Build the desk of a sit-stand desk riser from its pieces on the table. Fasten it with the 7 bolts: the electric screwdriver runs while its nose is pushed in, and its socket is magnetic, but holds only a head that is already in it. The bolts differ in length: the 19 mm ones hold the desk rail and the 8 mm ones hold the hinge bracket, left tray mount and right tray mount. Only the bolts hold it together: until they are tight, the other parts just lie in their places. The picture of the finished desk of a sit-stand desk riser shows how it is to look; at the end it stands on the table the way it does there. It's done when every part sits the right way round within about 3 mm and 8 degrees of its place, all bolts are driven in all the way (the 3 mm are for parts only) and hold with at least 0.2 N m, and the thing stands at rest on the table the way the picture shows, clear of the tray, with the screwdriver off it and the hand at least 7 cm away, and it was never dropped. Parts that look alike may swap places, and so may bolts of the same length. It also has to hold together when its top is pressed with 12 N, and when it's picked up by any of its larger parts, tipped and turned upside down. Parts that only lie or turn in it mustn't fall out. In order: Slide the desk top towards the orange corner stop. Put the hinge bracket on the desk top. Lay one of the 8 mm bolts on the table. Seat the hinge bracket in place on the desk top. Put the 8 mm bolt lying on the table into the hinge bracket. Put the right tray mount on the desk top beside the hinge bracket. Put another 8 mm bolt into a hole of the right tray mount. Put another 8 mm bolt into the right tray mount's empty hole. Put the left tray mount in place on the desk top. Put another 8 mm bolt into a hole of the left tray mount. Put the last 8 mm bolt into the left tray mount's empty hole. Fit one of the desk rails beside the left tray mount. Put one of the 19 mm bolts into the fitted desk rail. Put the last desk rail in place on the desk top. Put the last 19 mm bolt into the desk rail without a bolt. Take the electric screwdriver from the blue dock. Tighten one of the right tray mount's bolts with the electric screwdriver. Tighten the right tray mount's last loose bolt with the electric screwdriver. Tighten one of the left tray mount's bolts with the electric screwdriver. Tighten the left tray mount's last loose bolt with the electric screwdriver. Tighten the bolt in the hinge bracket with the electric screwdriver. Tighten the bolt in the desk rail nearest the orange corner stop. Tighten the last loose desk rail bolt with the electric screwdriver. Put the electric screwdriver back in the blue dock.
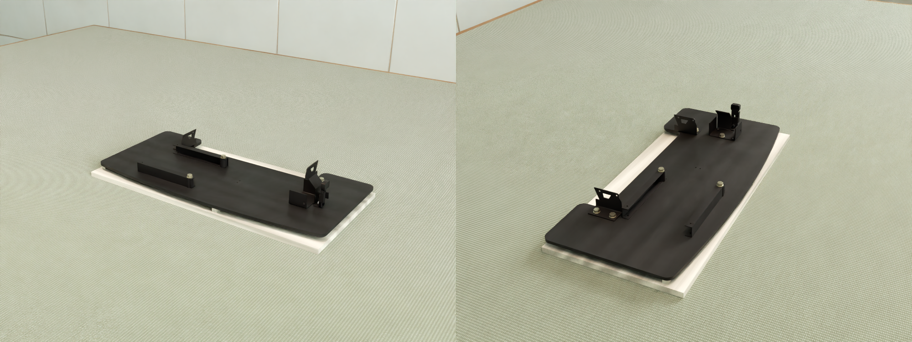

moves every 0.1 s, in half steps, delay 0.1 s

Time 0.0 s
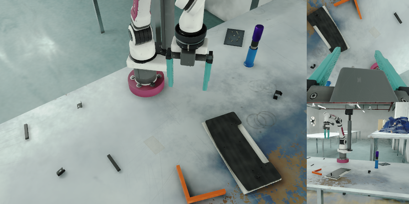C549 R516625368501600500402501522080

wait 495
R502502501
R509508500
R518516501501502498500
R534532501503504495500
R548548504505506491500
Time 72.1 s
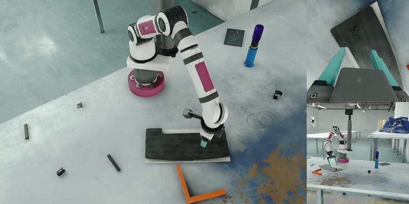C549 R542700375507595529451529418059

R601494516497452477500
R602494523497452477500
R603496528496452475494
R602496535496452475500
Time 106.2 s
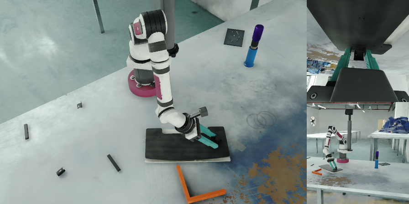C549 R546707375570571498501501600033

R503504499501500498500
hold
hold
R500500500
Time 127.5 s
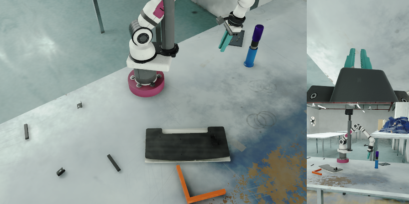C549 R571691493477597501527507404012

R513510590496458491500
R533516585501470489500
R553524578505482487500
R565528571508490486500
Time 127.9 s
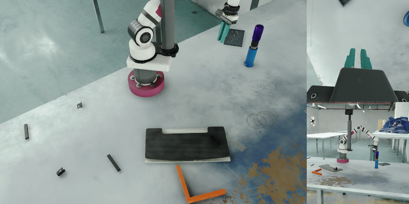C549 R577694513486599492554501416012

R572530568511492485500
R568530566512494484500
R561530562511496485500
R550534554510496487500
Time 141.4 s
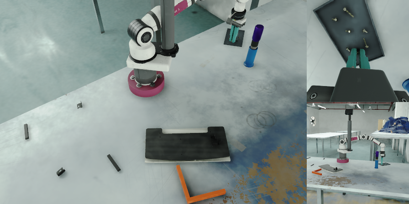C549 R598713535500600501567501425006

R502480501500510500500
R500484500500524500500
R501494498500540500500
R502500497500556500500
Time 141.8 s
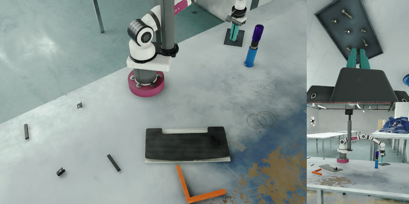C549 R598710535500600501560501420006

R500500496499566502500
R499500497500572500500
R499500497500572500500
R501500498500572500500
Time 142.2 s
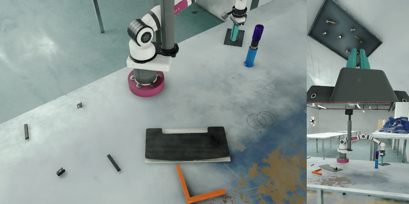C549 R598710534500600501518501402006

R502500497499574502500
R500500496500574500500
R500500496500574500500
R501500498500574500500
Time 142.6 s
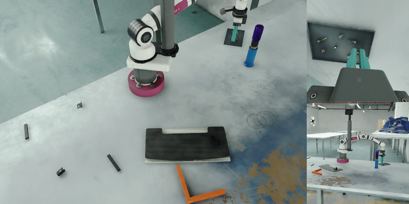C549 R598710533500600500466500406006

R501500498500574500500
R500500496500574500500
R500500496500574500500
R501500498500572500500
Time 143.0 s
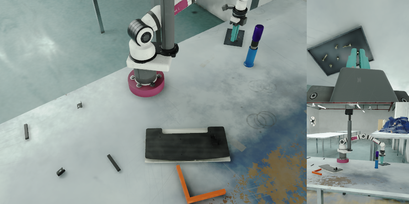C549 R597710532499600500419500442006

R501500498500574500500
R502500497500574500500
R500500496500574500500
R500500496500570500500
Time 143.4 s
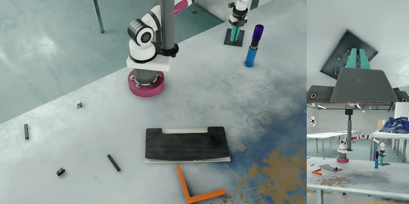C549 R597710532499600500400499491006

R500502496500566500500
R501504498500554500500
R501508498498540499500
R501510498498522499500
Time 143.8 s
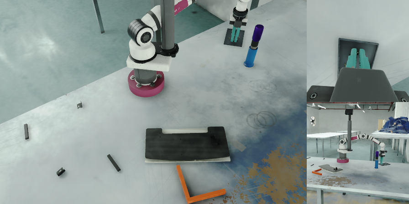C549 R597711532499600501405499531006

R500512500500510500500
R500510500
R500506500
hold
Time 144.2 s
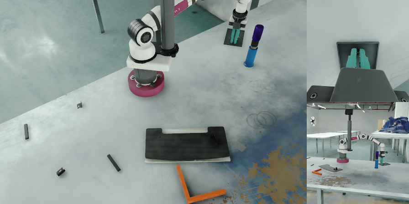C549 R597713532499600500409499541006

R500500500500500500515
R500500500500500500507
hold
hold
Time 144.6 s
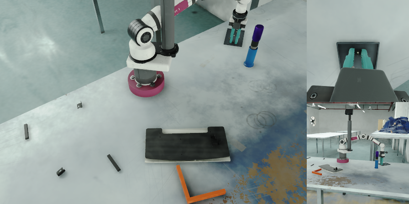C549 R597713532499600500409499541013

hold
hold
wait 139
R500492500
R500476500503500499500
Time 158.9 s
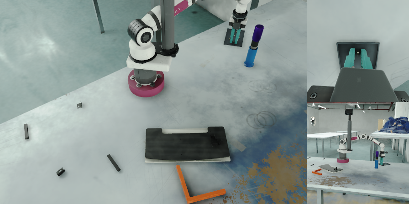C549 R597713532499600500409499541013

R500472500506500497500
R500480500513500493500
R499492502518500492500
R499496502524500490500
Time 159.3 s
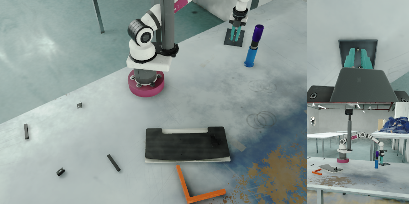C549 R597709531503600507409500541013

R500496500529500489500
R498494499530500487500
R498494499530500487500
R500494500530500487500
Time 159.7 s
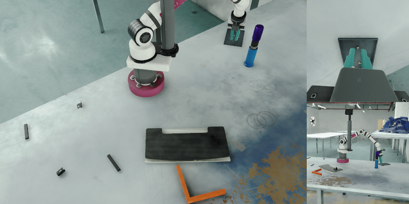C549 R597708532513595529409499541013

R501494498530500487500
R498494499530500487500
R498494499530500487500
R498494499530500487500
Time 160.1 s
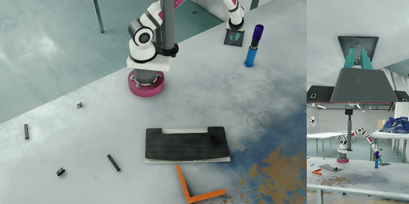C549 R596707531520586546409499541013

R500492500530500487500
R501492498530500487500
R501492498531500485500
R499492497531500485500
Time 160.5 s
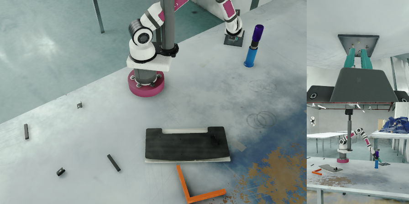C549 R596706531528572563409499541013

R499490497531500485500
R499490497531500485500
R501492498528500486500
R499496497527500488500
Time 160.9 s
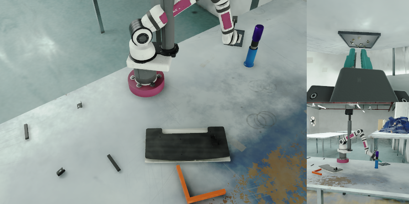C549 R596704530536552578409500542013

R499504497524500490500
R498518499518500492500
R498526499
R498524499504500497500
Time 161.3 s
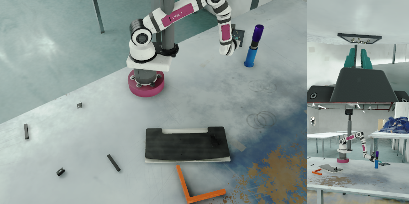C549 R596706530538539584409500542013

R500514500
hold
R500502500
hold
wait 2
